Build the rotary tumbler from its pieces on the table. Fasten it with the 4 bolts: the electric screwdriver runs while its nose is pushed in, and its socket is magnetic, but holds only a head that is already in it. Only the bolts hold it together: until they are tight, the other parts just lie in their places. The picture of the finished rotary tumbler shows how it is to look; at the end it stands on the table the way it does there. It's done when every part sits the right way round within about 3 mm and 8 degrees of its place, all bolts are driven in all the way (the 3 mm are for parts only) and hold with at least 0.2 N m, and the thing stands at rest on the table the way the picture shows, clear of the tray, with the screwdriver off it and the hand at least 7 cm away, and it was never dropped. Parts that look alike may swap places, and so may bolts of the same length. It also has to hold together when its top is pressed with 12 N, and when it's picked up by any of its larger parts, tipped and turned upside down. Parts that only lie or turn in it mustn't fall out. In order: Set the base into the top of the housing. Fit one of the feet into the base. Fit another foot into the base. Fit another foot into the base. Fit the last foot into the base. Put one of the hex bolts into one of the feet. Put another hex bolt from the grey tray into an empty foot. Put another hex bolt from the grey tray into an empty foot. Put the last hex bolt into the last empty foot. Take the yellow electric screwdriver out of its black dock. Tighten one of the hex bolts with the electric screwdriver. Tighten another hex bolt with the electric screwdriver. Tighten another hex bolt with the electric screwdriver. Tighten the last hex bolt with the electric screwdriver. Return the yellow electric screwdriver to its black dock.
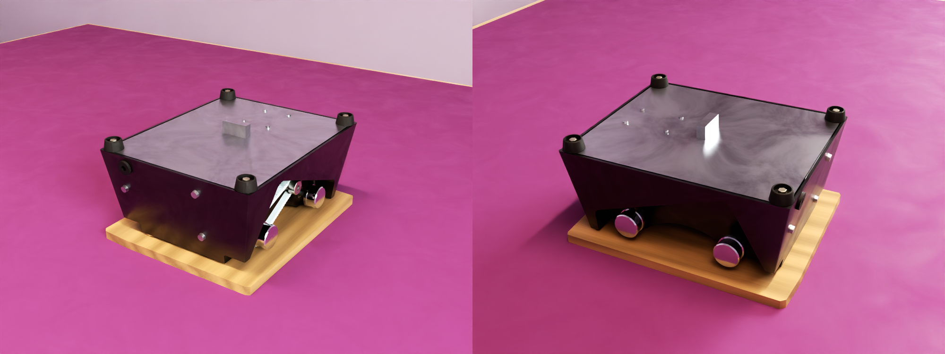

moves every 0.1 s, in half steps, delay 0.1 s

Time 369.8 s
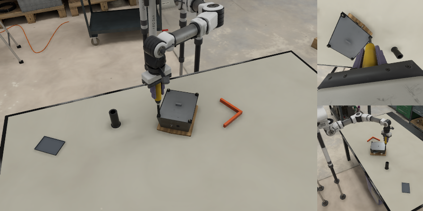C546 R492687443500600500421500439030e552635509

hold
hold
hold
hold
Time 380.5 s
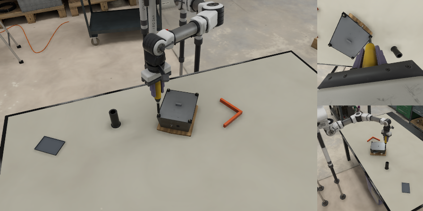C546 R492685443501600500421500439030e552634509

R500502500
R500502500
R500502500
R501504502
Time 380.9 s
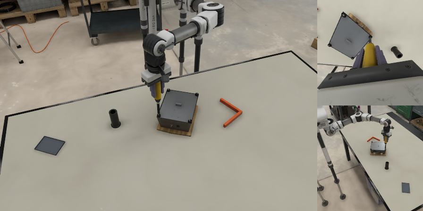C546 R492686443501600500421500439030e552634509

hold
hold
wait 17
R499500498
R500500497
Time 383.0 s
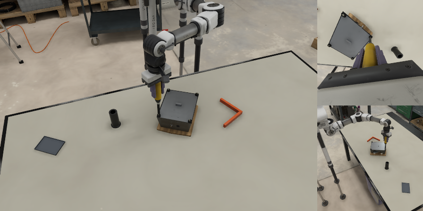C546 R492686443501600500421500439030e553635509

hold
R500502500
R500504500
R500504500
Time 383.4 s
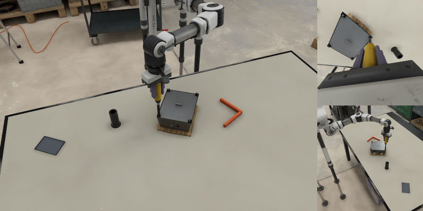C546 R492687443501600500421500439030e552635509

R500504500
hold
R500502500
R500500500
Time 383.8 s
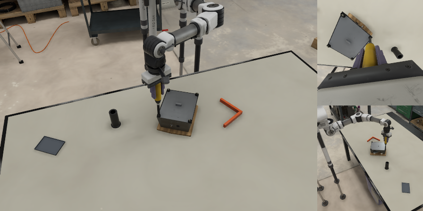C546 R492687443500600500421500439030e552635509

hold
hold
hold
hold
